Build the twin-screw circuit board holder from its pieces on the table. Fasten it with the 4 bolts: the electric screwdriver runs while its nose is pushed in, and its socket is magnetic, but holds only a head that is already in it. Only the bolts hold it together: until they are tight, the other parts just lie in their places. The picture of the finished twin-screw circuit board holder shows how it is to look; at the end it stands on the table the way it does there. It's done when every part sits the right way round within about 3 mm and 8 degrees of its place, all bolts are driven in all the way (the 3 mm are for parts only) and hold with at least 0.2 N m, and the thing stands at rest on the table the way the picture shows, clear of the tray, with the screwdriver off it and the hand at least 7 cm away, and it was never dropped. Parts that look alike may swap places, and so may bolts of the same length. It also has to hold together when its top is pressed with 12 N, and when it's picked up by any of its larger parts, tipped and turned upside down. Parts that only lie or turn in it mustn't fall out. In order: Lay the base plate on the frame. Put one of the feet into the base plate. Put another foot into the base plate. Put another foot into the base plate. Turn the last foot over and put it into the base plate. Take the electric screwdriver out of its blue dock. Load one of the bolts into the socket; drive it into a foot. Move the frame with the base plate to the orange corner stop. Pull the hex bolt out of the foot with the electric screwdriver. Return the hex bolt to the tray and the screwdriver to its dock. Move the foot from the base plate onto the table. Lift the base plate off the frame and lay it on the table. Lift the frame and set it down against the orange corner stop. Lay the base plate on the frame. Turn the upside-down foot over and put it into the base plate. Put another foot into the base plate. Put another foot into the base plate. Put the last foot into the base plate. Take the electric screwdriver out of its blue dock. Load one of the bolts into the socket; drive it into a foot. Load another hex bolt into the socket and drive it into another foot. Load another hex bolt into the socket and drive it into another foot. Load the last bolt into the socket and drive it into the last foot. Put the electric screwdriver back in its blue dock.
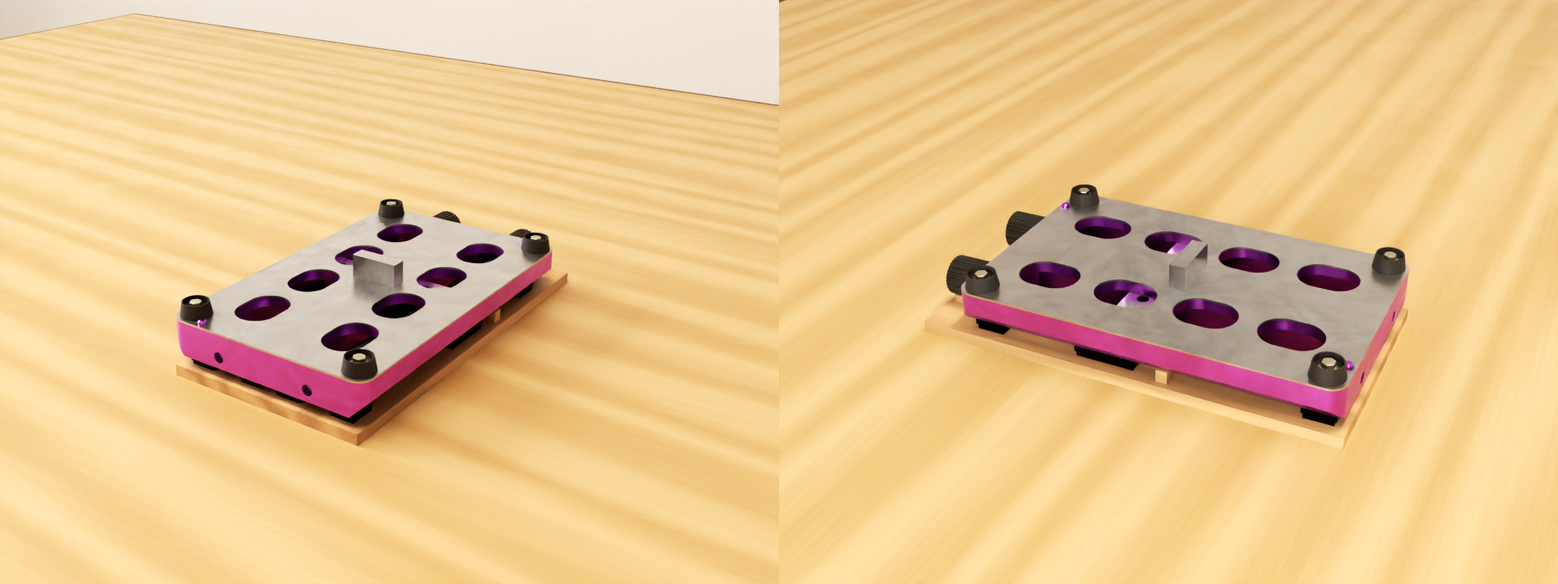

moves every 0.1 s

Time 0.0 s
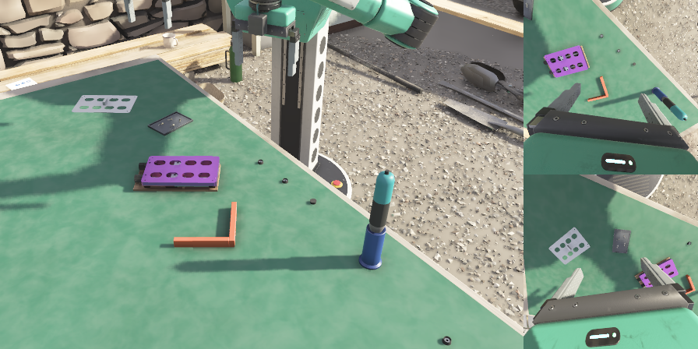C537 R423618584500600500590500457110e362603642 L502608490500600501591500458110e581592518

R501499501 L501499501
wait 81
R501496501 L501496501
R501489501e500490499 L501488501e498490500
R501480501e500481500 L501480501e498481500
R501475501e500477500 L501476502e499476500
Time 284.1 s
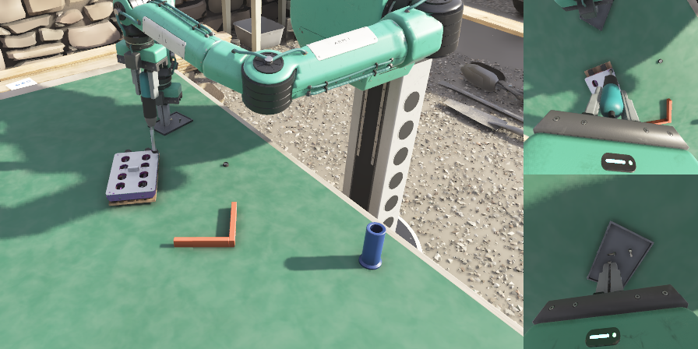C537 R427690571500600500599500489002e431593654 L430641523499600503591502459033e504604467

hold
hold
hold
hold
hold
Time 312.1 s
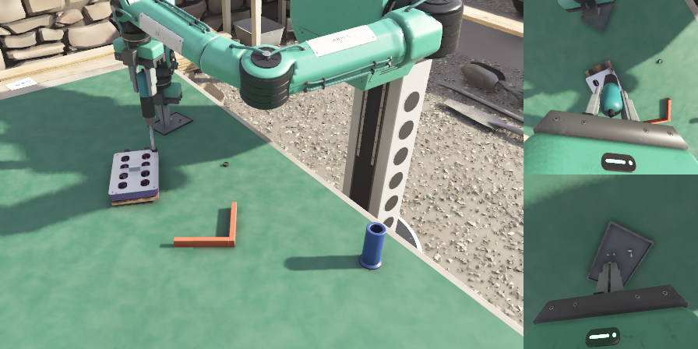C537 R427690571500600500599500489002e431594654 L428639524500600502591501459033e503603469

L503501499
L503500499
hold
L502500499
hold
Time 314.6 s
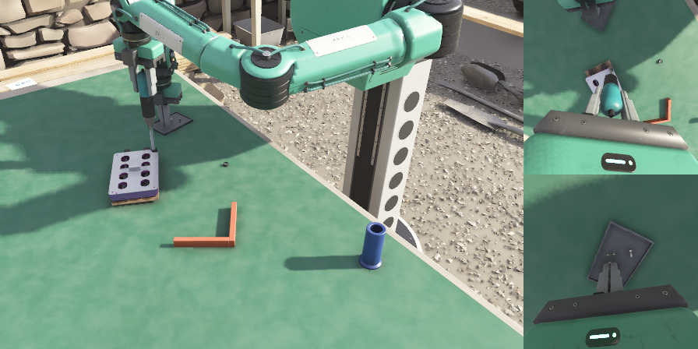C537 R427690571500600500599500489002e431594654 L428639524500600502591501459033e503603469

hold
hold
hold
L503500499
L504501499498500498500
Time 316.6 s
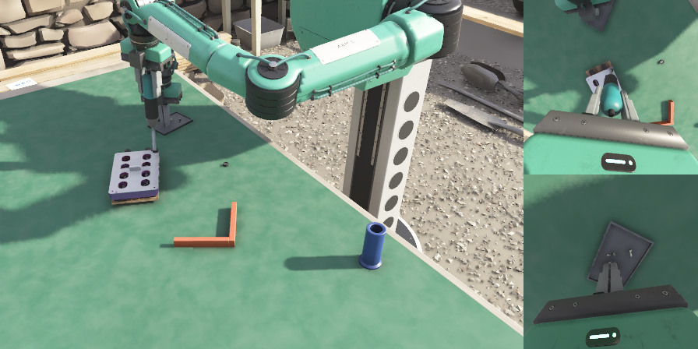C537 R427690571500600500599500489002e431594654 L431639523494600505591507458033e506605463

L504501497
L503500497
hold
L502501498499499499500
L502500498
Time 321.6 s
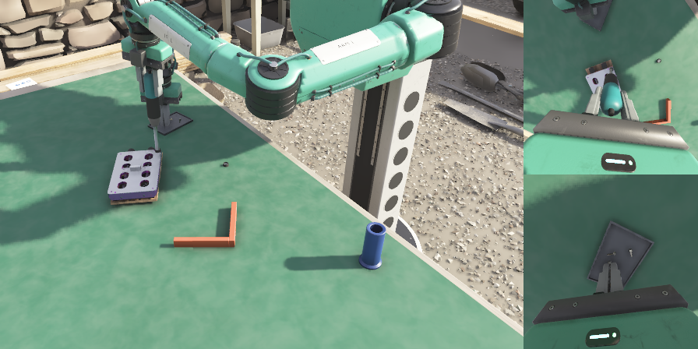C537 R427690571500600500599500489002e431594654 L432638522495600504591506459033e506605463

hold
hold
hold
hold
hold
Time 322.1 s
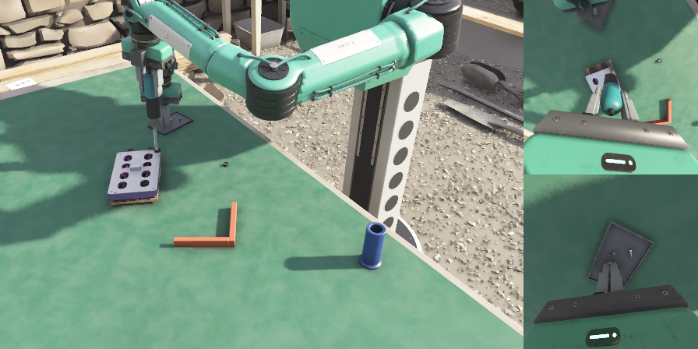C537 R427690571500600500599500489002e431594654 L432638522495600504591507459033e506605463

hold
hold
hold
hold
hold
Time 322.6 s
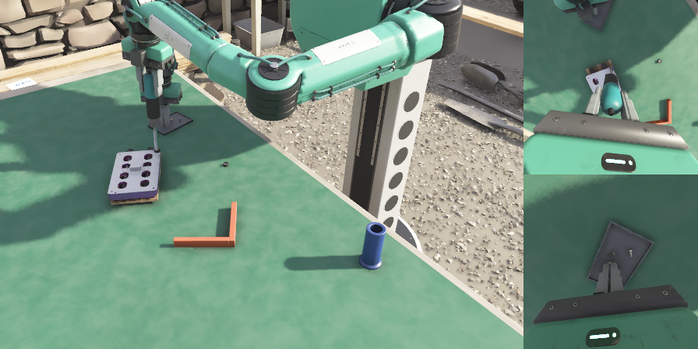C537 R427690571500600500599500489002e431594654 L432638522495600504591507459033e506605463

hold
hold
hold
hold
hold
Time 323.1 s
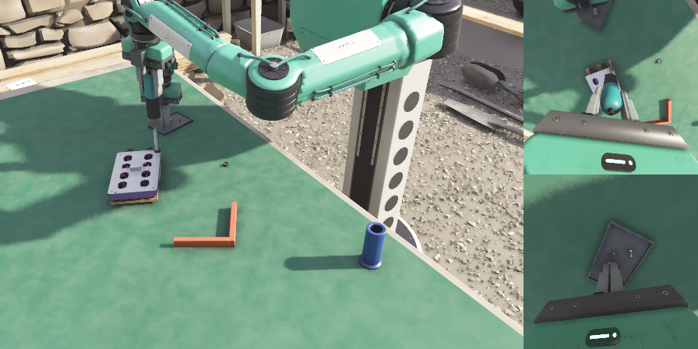C537 R427690571500600500599500489002e431594654 L432638522495600504591507459033e506605463

hold
hold
hold
hold
hold
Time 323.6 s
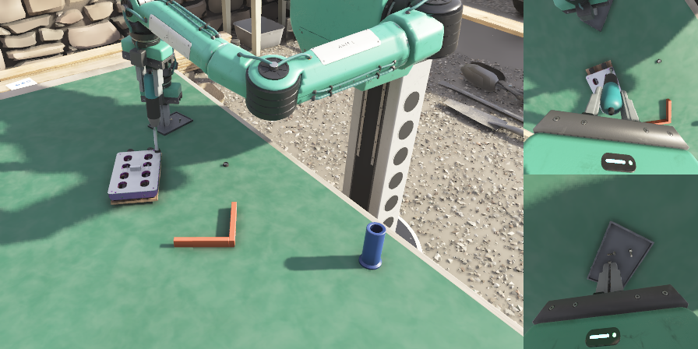C537 R427690571500600500599500489002e431594654 L432638522495600505591507459033e506605463

hold
hold
hold
hold
hold
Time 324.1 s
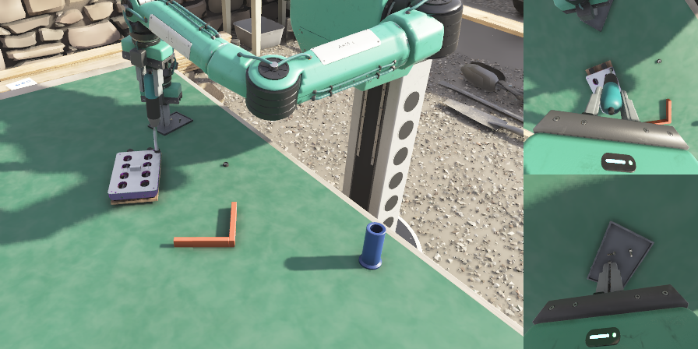C537 R427690571500600500599500489002e431594654 L432638522495600505591507459033e506605463

hold
hold
hold
hold
hold
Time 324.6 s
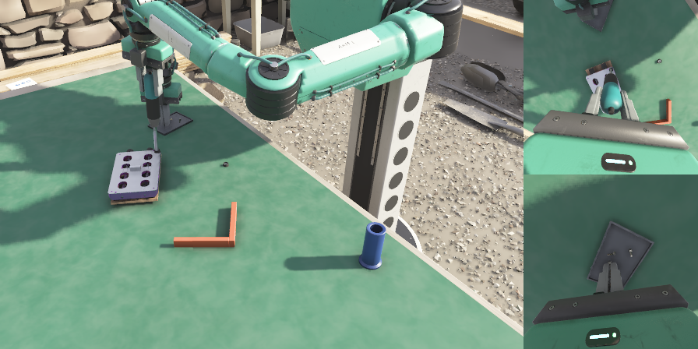C537 R427690571500600500599500489002e431594654 L432638522495600504591507459033e506605463

hold
hold
hold
hold
hold
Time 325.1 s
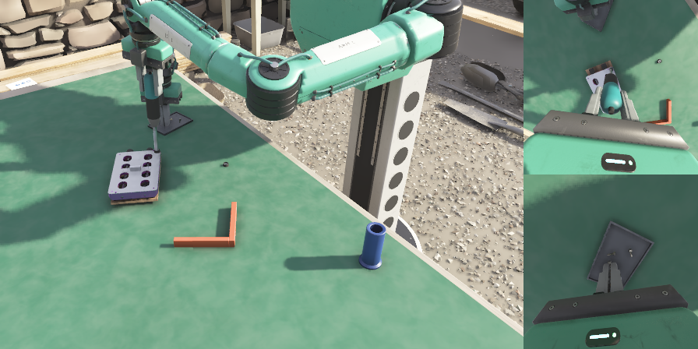C537 R427690571500600500599500489002e431594654 L432638522494600505591507459033e506605463

hold
hold
hold
hold
hold
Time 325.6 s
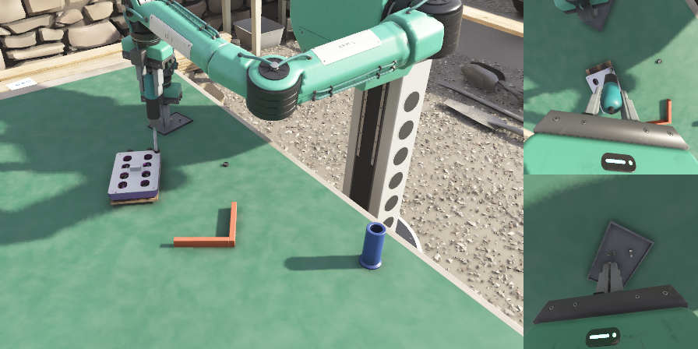C537 R427690571500600500599500489002e431594654 L432638522494600505591507459033e506605462

L501499499
L501500499
L501501499
hold
hold
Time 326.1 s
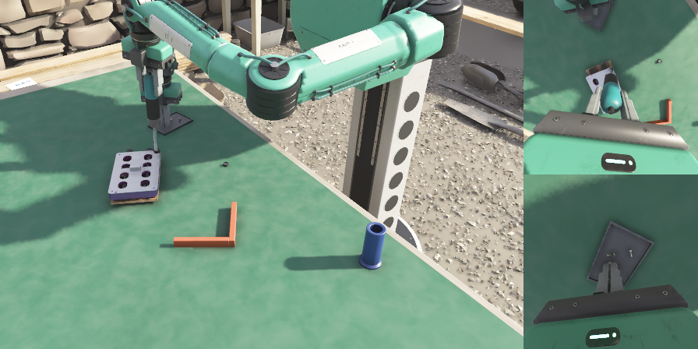C537 R427690571500600500599500489002e431594654 L432638522494600505591507459033e506605463

hold
L501502500
L501500500
Le500497500
L501500499
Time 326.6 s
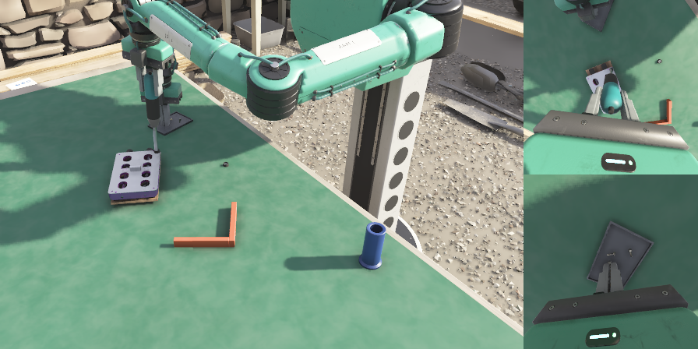C537 R427690571500600500599500489002e431593654 L432638522494600505591507459033e506605463

R501499500500500500515
R501499500500500500508
hold
L501502500
L501501500
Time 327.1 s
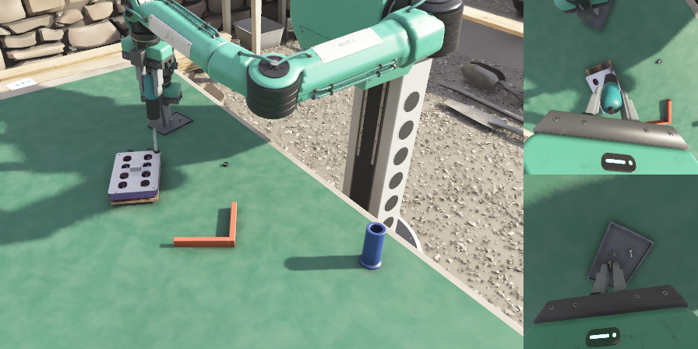C537 R427690571500600500599500489010e431593654 L432638522495600505591507459033e506604463

L501500499
L501500499
hold
hold
hold
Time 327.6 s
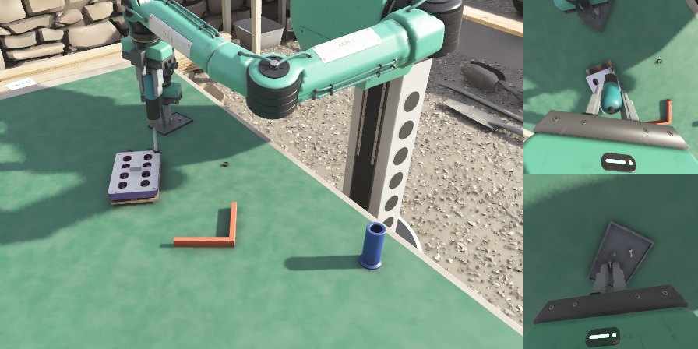C537 R427690571500600500599500489010e431593654 L432638522495600505591507459033e506604463

hold
hold
hold
hold
hold
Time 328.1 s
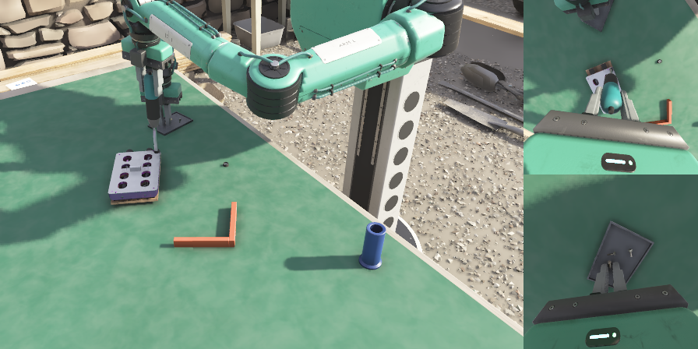C537 R427690571500600500599500489010e431593654 L432638522494600505591507459033e506604462

hold
hold
hold
hold
hold
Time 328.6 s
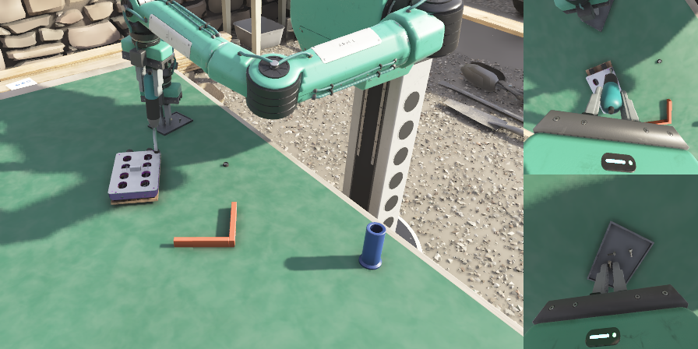C537 R427690571500600500599500489010e431593654 L432638522494600505591507459032e506604462

hold
hold
hold
hold
L501501500
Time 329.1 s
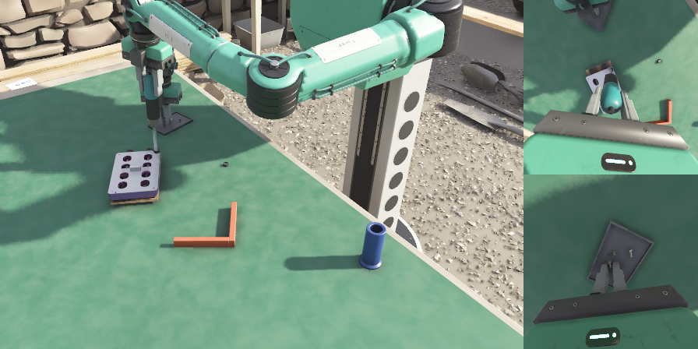C537 R427690571500600500599500489010e431593654 L432638522495600505591507459033e506604463

L501500500
hold
hold
hold
L501502499
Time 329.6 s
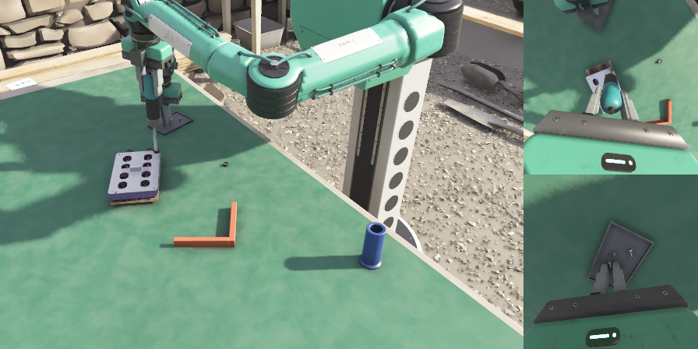C537 R427690571500600500599500489010e431593654 L432638522494600505591507459033e506604463

L501500499
hold
hold
hold
hold
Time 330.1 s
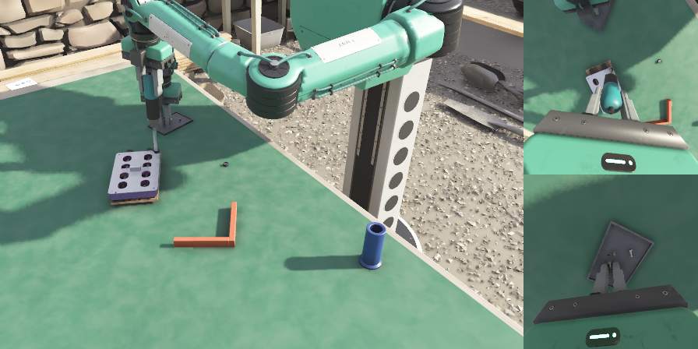C537 R427690571500600500599500489010e431593654 L432638522495600505591507459033e506604463

hold
hold
hold
L501502500
L501501500
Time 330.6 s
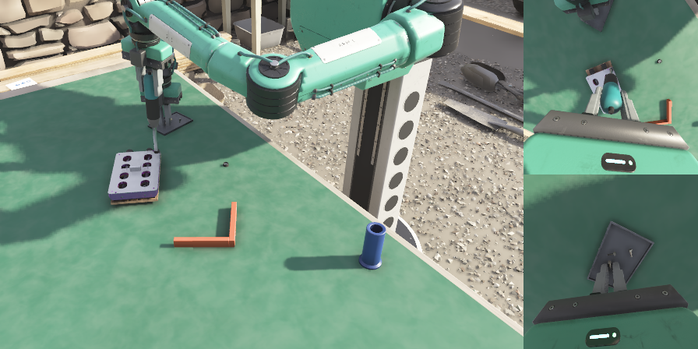C537 R427690571500600500599500489010e431593654 L432638522495600505591507459033e506604463

hold
hold
L501500499
hold
hold
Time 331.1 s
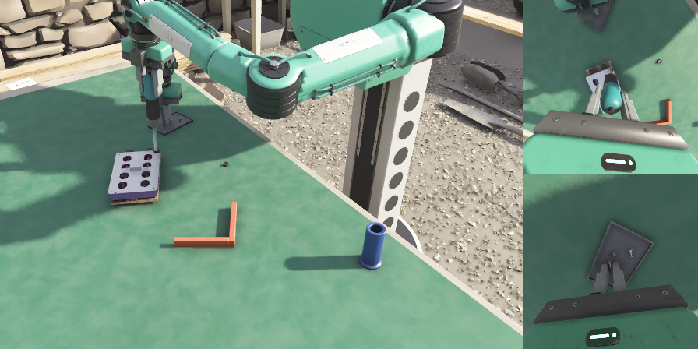C537 R427690571500600500599500489010e431593654 L432638522495600505591507459033e506604463

hold
hold
hold
hold
hold
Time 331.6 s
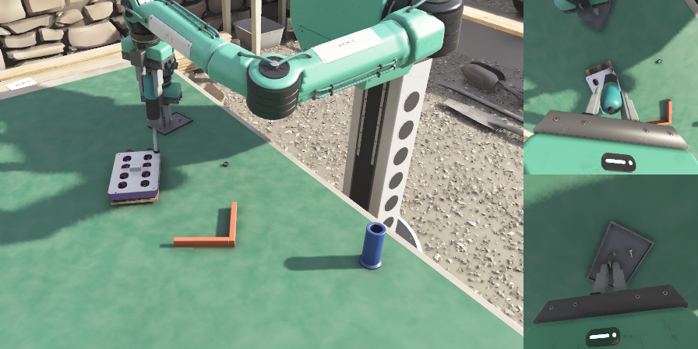C537 R427690571500600500599500489010e431593654 L432638522495600505591507459032e506604462

hold
hold
hold
hold
hold
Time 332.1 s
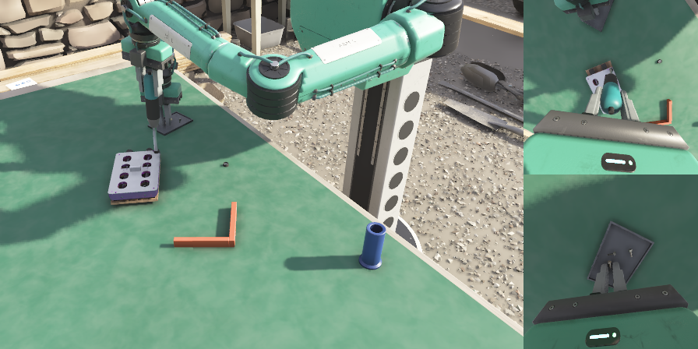C537 R427690571500600500599500489010e431593654 L432638522495600505591507459033e506604462

hold
hold
hold
hold
hold
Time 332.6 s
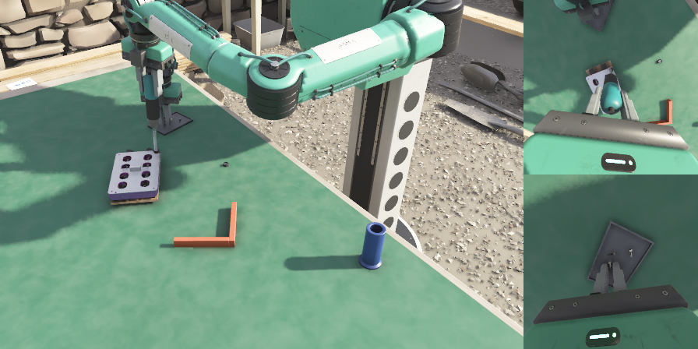C537 R427690571500600500599500489010e431593654 L432638522494600505591507459033e507605462

hold
hold
hold
hold
hold
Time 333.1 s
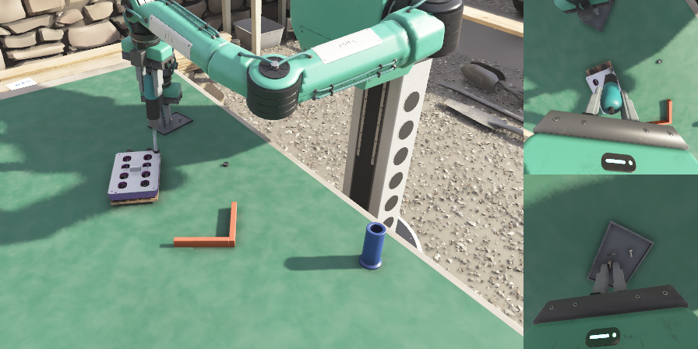C537 R427690571500600500599500489010e431593654 L432638522494600505591507459033e507605462

hold
hold
hold
hold
hold
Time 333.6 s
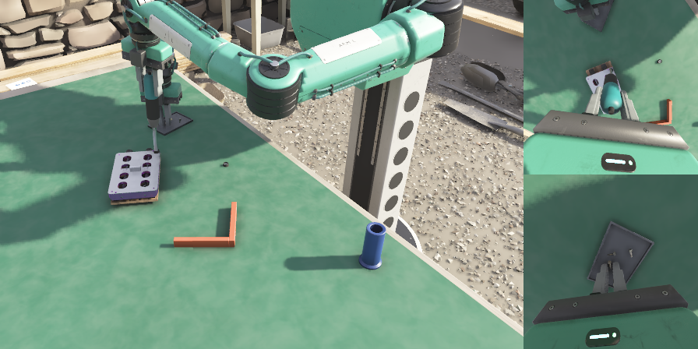C537 R427690571500600500599500489010e431593654 L432638522494600505591507459033e506604462

hold
hold
R501497500
R501488500
R501478499e501486501
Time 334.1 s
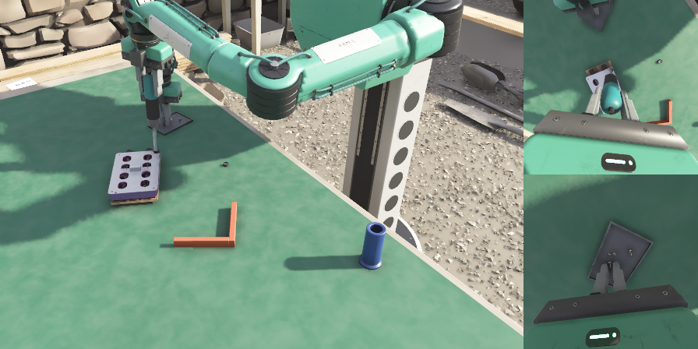C537 R427688571500600500599500489010e431593655 L432638522495600505591507459032e506605462

R501467497500502499500
R500465492499507497500
R499475483498516493500
R498485473497524489500e493496484
R498493469497528487500
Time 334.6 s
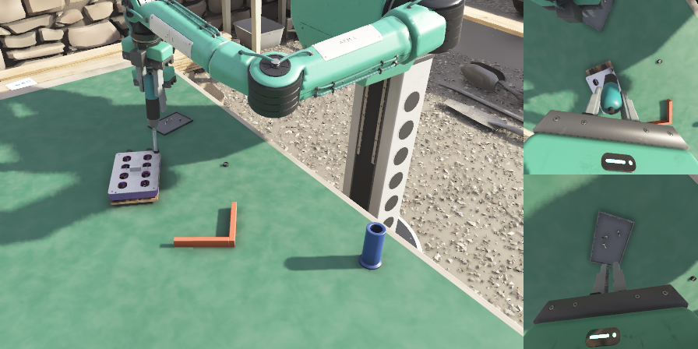C537 R426675565509600496594490468010e430587653 L432638522494600505591507459033e507604462

R498495469498529486500
R499496469499528485500
R499496469500528485490 L502500500
R498495469502528484500e492504475
R498495468503527483500 Le499500501
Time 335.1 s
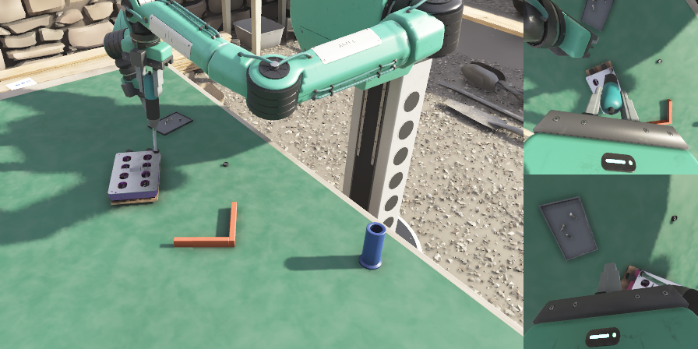C537 R425673548532594486560469426000e426589641 L432638522494600505591507459033e506605462

R498495468504526483500
R498495469505525483500
R498496470507525482500
R497496469508524481500
R496496469509523481500
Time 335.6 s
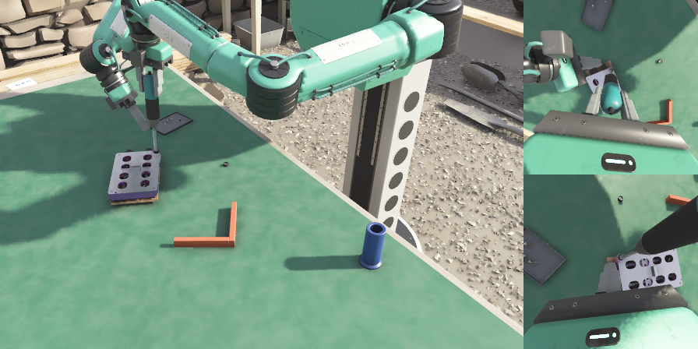C537 R423671532552582476508467406000e423593627 L432638522494600505591507459033e506604462

R495497470509523481500
R495497469510522480500
R495500470511520480500
R496505472512518481500
R497508477510514485500
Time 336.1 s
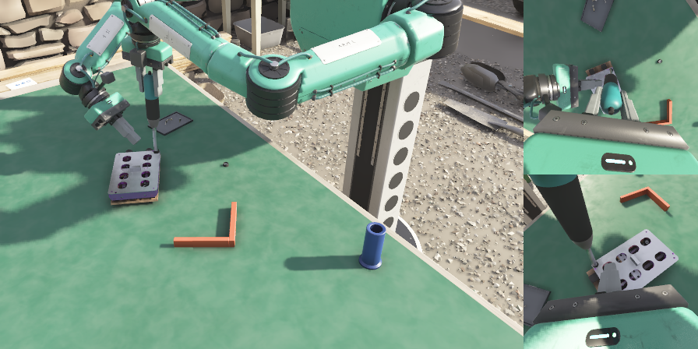C537 R420672516568565468464492407000e422601611 L432638522494600505591507459032e506604462

R499511487505508491500e502513478
R500511496
R500506500500501500500
hold
hold
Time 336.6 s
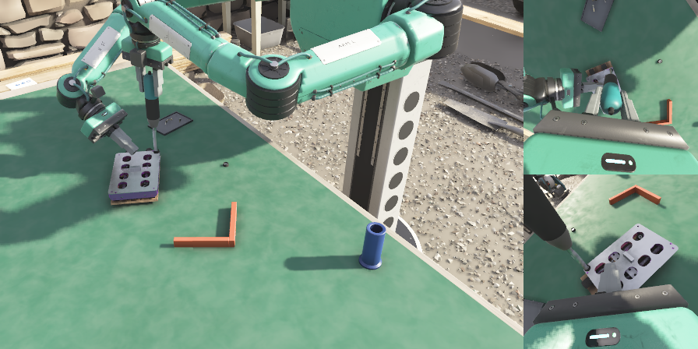C537 R419676512571561466456500410000e423604606 L432638522494600505591507459033e506604462

hold
hold
L501501500
L502500499
L502499499
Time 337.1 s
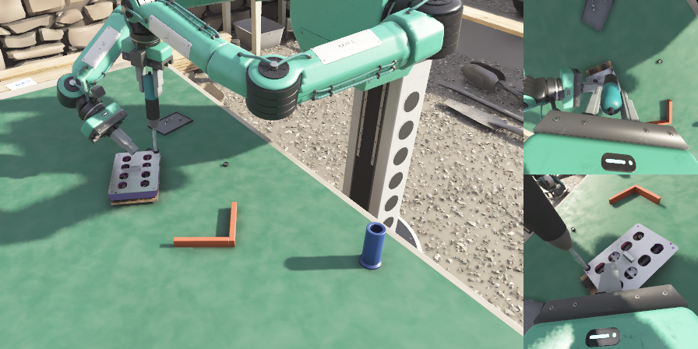C537 R419676513571561466457500410000e423604606 L432638522494600505591507459033e506605462

hold
hold
hold
hold
hold
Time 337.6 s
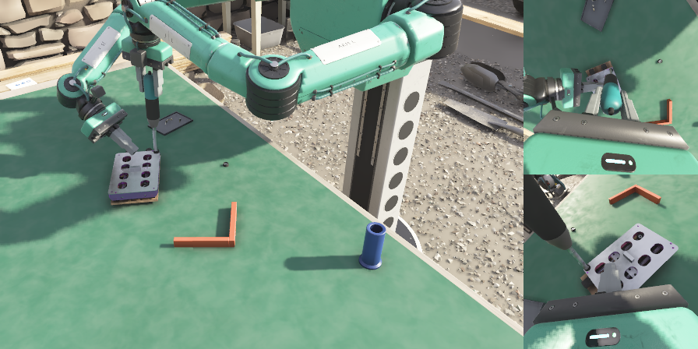C537 R419676513571561466457500410000e423604606 L432638522494600505591507459033e506604462

L501501500
L501499500
hold
hold
hold
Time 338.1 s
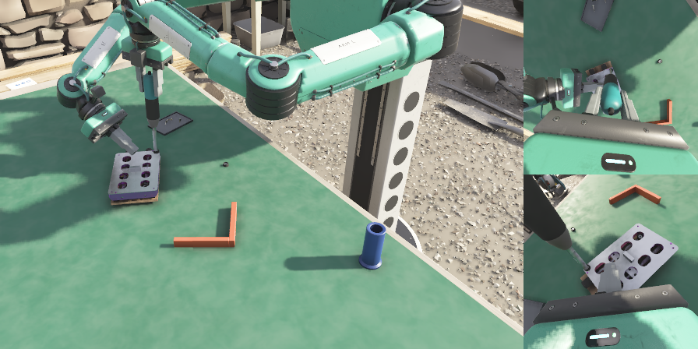C537 R419676512571561466457500410000e423604606 L432638522494600505591507459032e506604463

hold
hold
hold
hold
L502500499
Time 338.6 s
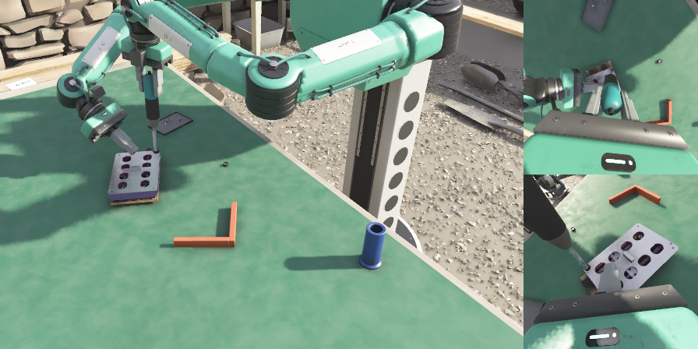C537 R419676513571561466457500410000e423604606 L432638522495600505591507459033e506604463

hold
hold
hold
hold
hold
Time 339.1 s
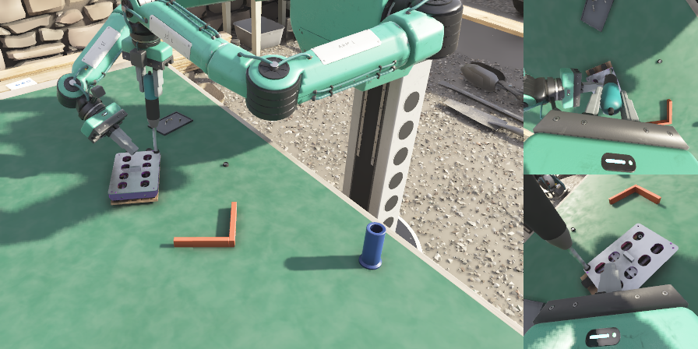C537 R419676513571561466457500410000e423604606 L432638522494600505591507459033e506605462

hold
hold
hold
hold
hold
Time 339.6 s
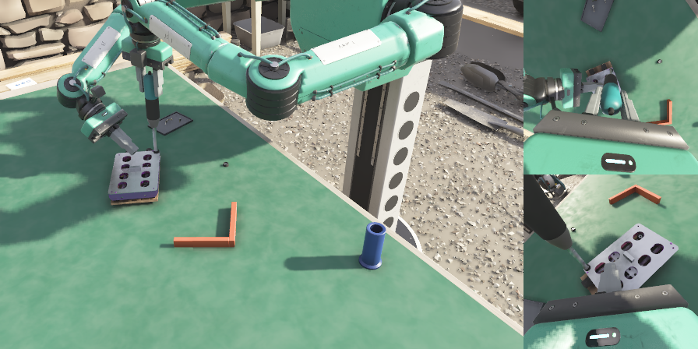C537 R419676513571561466457500410000e423604606 L432638522494600505591507459033e506605462

hold
hold
hold
hold
L501501500
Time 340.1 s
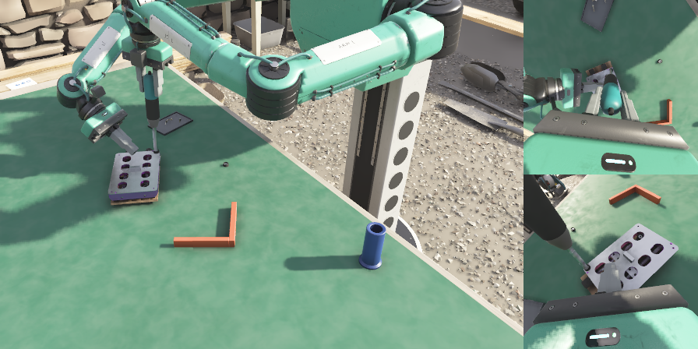C537 R419676512571561466457500410000e423604606 L432638522494600505591507459033e506605462

L501499500
hold
hold
hold
hold
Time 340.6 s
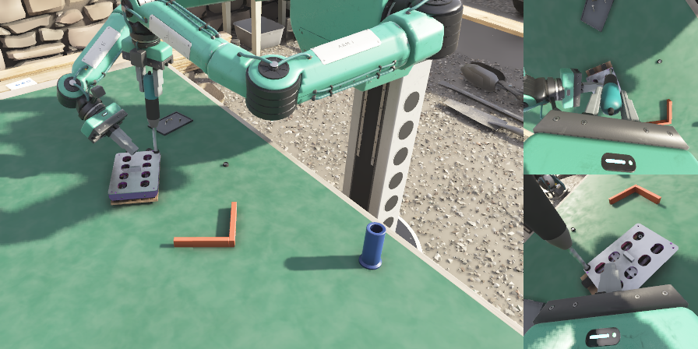C537 R419676513571561466457500410000e423604606 L432638522494600505591507459033e506604463

hold
hold
hold
L501501499
L501500499
